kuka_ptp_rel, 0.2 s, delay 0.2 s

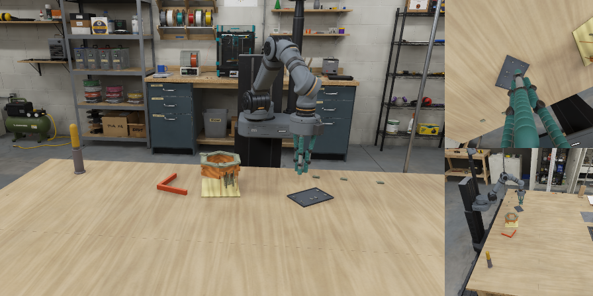R joints 8 -34 28 98 -17 62 -2, 556 146 129, 1 1 -100, 20 -98 0, 19. Torso joints 680. Base. Camera 1678 -31 595, -94 -9 -33, -10 100 0

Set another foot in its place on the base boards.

PTP_REL {A1 4.91, A2 -1.27, A3 -3.47, A4 2.13, A5 -0.69, A6 1.27, A7 -19.49}
GRIP(13.8)
